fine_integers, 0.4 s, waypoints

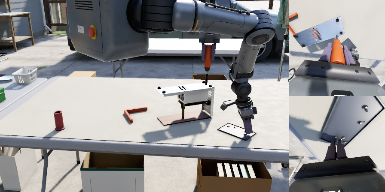R 536 -273 29, 19 -17 -97, 67 74 0, 9. L 522 -22 323, 0 0 -100, 68 -74 0, 35. Base. Camera -522 -924 642, 55 75 -36, 80 -60 -2
53570,-27334,2886,10419,27067,-1409,935,52175,-2183,32265,-29247,-11363,-11,3463,0,0,0

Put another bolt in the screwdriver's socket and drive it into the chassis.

53589,-27342,2897,10420,27066,-1409,968,52166,-2107,31917,-29242,-11361,-23,2464,-32,4,3
